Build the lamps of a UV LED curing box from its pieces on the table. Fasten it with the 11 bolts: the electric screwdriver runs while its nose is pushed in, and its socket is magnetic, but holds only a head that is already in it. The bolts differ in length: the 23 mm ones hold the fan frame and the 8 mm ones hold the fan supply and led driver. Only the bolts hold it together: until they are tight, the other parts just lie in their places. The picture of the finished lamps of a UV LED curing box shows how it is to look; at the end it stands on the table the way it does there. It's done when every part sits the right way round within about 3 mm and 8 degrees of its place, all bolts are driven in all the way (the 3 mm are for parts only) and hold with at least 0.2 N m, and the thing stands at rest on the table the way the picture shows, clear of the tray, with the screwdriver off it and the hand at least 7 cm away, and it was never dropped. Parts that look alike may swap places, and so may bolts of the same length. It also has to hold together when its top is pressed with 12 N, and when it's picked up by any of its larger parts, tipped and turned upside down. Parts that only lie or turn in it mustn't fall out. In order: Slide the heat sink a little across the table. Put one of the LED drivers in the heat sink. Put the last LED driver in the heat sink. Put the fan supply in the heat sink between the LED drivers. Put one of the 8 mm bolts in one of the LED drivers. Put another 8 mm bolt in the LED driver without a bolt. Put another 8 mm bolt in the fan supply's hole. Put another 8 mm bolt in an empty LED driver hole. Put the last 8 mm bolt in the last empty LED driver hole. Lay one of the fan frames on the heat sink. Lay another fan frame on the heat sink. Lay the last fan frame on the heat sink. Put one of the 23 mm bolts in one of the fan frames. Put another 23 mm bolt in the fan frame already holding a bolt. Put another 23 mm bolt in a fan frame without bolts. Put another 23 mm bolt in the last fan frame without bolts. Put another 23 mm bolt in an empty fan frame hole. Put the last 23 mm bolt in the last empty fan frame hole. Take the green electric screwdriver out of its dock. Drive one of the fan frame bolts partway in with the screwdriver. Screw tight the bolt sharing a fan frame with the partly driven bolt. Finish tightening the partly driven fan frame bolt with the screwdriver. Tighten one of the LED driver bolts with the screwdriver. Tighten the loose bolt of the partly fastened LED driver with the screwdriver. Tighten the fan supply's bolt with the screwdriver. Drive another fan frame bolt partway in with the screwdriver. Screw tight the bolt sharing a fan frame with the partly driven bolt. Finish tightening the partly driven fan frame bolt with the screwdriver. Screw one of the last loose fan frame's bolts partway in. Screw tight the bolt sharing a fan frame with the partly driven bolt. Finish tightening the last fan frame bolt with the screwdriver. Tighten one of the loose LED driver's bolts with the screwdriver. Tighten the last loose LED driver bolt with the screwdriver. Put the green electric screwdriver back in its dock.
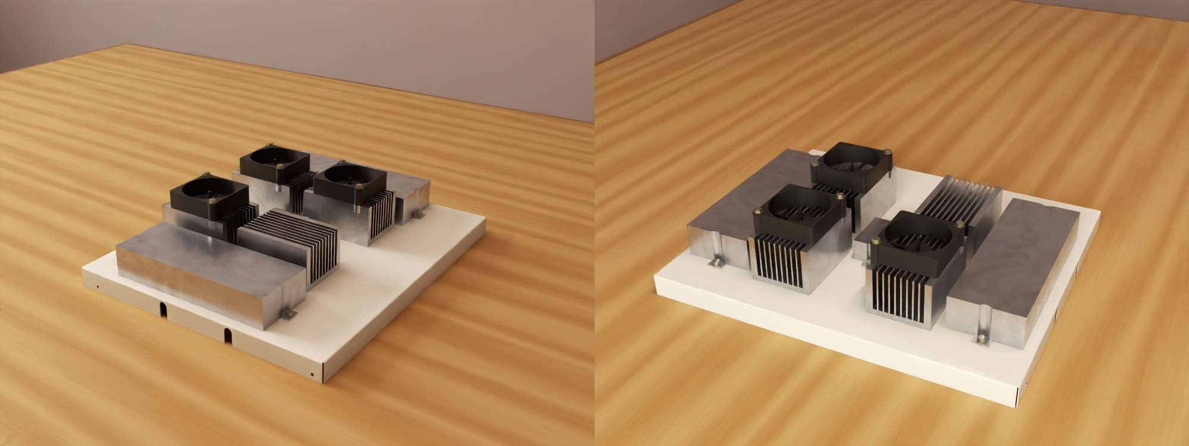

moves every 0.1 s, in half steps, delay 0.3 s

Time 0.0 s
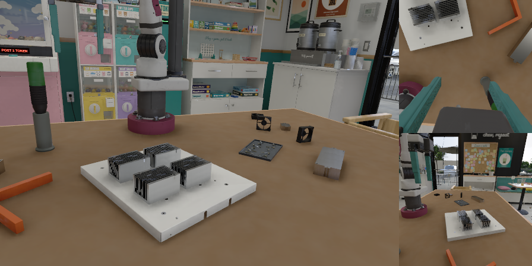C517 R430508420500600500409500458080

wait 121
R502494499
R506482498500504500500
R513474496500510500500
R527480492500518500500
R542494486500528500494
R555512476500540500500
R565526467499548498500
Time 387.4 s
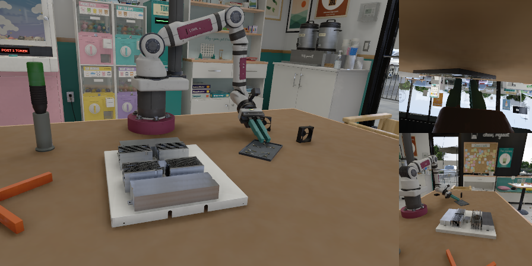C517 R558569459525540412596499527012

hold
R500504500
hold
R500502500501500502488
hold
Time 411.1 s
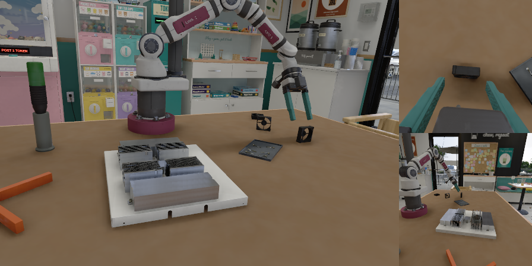C517 R592557483519587454409497458068

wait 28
R501504498
R502514493500498500500
R504526486
R503540482
R505544482
R504542484
R503532489
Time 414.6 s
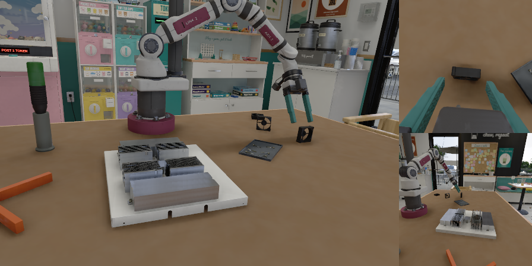C517 R593560481519587454410497457068

R504524493
R503514495
R501508498
R501504498
R502504499
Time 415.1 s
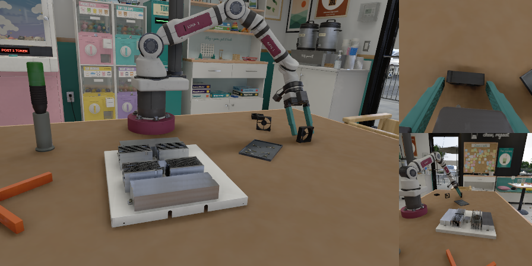C517 R594570477519587454410497457068

R500504500
hold
hold
hold
R500500500500500500460
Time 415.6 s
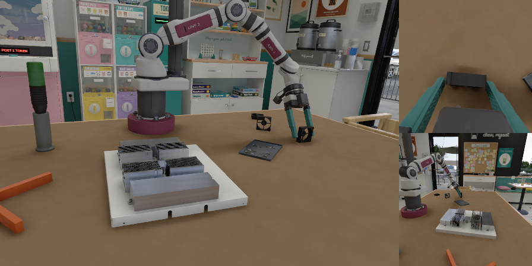C517 R594571477519587454410497457068

R500500500500500500460
R500500500500500500460
R500500500500500500460
R500500500500500500460
R500500500500500500490
R500500500500500500490
R500500500500500500490
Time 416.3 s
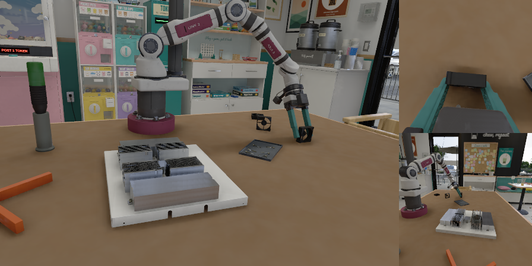C517 R594571477519587454410497457052

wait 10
R500492500
R498476501
R496464501502506499500
R491466505504520501500
R487472512505536503500
R478482519505550503500
R473492520504560501500
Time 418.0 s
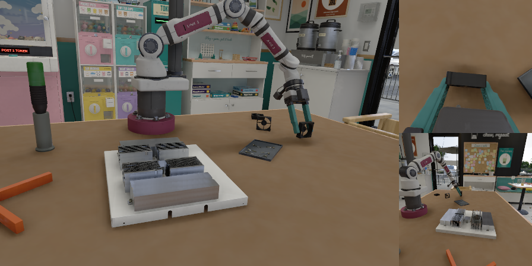C517 R593566477518587454409498460052

R473500520501562502500
R474506520499558502500
R478510519494550502500
R484516515494540502500
R488524510494528502500
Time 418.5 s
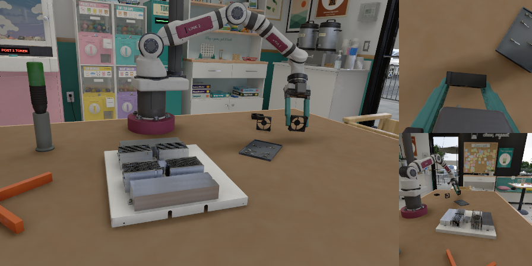C517 R588563483494589454400497506052

R493530504498516501500
R498526501
R502518499499502498500
R502510499
R500506500
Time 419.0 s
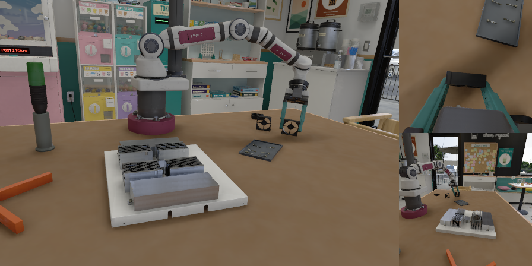C517 R585568485481587454406497534052

R500506500
R500506500
R500506500
hold
R500504500
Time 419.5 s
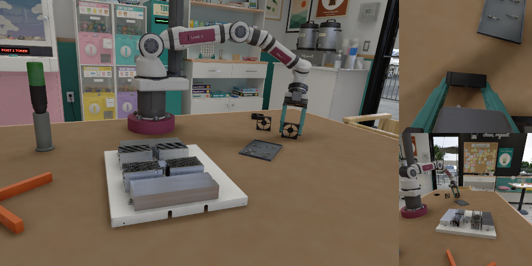C517 R585571485481587454406497534052

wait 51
R499504498500500500517
hold
hold
hold
hold
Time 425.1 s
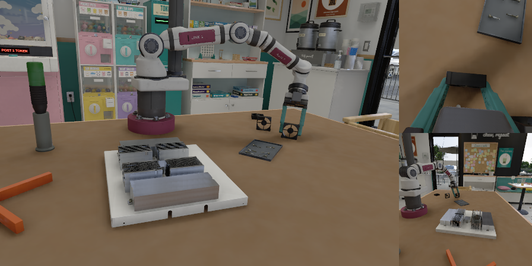C517 R585571485481587454406497534052

R502490506
R503478510
R504468513
R506464513
R505462511504500499500
